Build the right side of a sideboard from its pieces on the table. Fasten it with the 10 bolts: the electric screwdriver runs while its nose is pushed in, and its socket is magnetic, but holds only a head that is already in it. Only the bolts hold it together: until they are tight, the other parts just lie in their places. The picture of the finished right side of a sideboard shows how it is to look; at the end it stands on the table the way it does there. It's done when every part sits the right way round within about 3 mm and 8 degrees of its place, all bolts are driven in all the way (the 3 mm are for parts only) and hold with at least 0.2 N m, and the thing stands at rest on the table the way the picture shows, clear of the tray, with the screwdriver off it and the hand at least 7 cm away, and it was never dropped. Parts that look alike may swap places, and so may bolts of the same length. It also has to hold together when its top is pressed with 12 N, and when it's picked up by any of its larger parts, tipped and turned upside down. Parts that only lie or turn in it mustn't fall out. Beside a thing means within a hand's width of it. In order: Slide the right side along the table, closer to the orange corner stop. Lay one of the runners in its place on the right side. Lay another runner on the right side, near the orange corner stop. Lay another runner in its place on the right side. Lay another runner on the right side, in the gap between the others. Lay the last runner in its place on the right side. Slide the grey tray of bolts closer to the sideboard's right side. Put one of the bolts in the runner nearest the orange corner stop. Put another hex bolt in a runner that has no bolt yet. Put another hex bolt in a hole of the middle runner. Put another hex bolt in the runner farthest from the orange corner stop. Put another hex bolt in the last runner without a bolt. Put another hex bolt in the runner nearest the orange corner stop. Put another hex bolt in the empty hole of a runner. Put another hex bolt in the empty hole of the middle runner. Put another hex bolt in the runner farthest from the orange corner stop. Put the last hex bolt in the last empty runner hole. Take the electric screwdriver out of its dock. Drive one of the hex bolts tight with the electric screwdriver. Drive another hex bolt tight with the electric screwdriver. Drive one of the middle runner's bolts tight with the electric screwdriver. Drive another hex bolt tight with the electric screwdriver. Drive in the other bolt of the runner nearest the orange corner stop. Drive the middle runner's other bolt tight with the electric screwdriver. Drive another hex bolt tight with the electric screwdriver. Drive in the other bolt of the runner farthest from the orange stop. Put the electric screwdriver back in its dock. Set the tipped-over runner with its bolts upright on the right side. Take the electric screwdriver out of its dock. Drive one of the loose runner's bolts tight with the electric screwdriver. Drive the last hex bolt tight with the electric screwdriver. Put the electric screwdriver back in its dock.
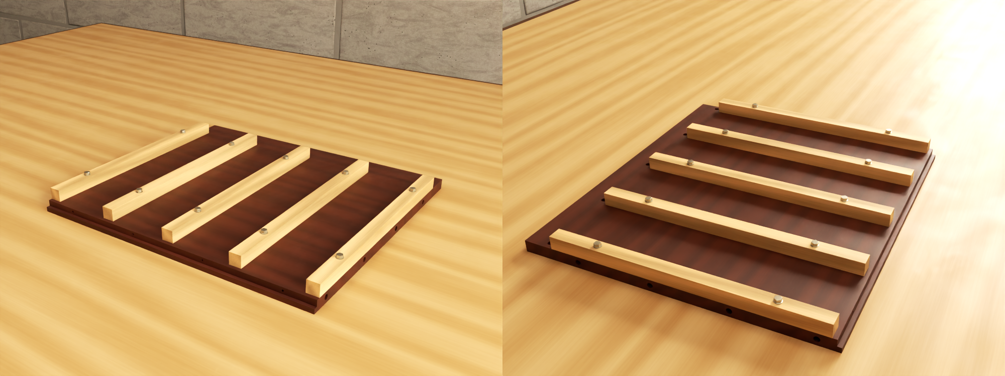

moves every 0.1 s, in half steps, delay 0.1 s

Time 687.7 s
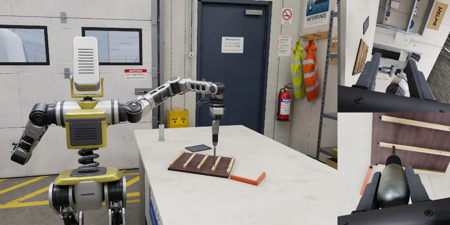C511 R561590582500600500496500600035e511535634 L369588663598500521500400500040e307624589

R500502500
R500502500
R500502500
hold
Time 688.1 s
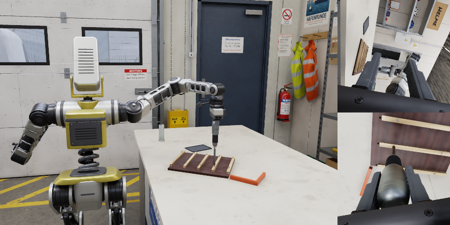C511 R561591582500600500496500600035e511535634 L369588663598500521500400500040e307624589

R500502500
R500504500
R500506500
R500498500
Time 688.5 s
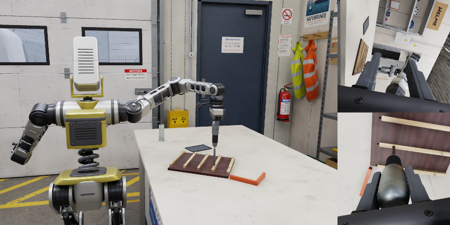C511 R561591582500600500496500600035e511535634 L369588663598500521500400500040e307624589

hold
hold
hold
hold
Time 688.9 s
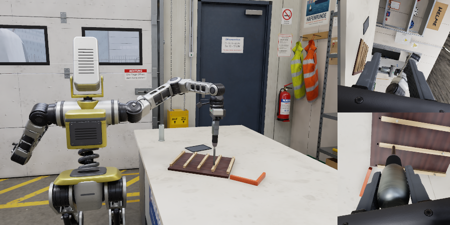C511 R561591582500600500496500600035e511535634 L369588663598500521500400500040e307624589

hold
hold
hold
hold
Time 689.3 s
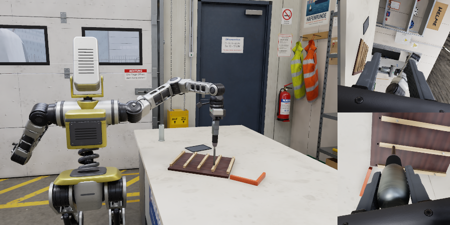C511 R561591582500600500496500600035e511535634 L369588663598500521500400500040e307624589

hold
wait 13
R500494500
hold
R501494498
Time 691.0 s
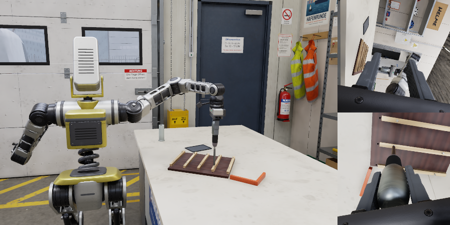C511 R561591582500600500496500600035e511535634 L369588663598500521500400500040e307624589

R501498498
hold
R500502500
hold
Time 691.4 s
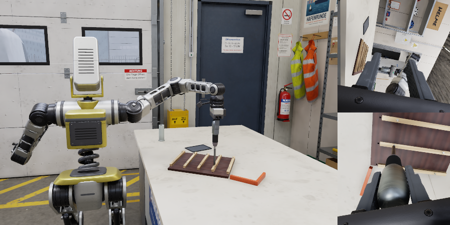C511 R562591582500600500496500600035e511535634 L369588663598500521500400500040e307624589

R500502500
hold
R500502500
R500504500
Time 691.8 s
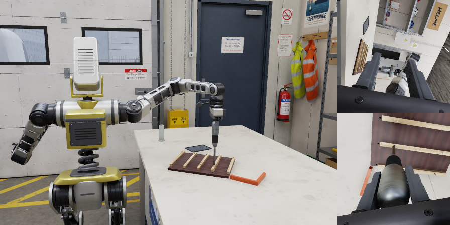C511 R561591582500600500496500600035e512535634 L369588663598500521500400500040e307624589

R500506500
R500498500
hold
hold
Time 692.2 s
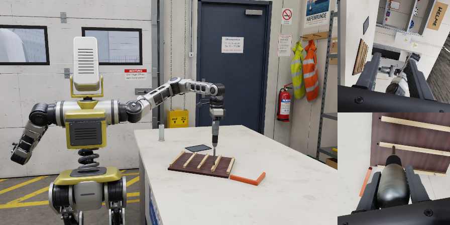C511 R561591582500600500496499600035e512535634 L369588663598500521500400500040e307624589

hold
hold
hold
hold
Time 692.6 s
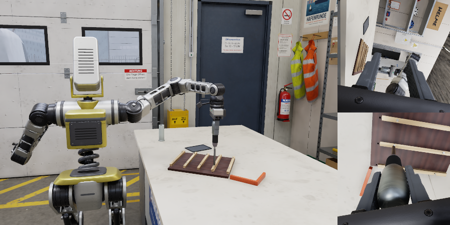C511 R561591582500600500496500600035e511535634 L369588663598500521500400500040e307624589

hold
hold
hold
hold
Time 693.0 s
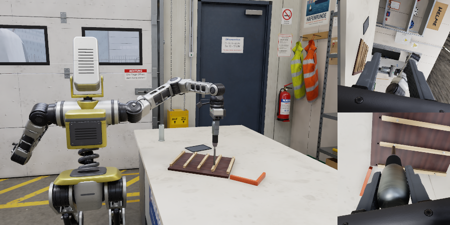C511 R561591582500600500496500600035e511535634 L369588663598500521500400500040e307624589

hold
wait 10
R500502500
R500506500
R501512498
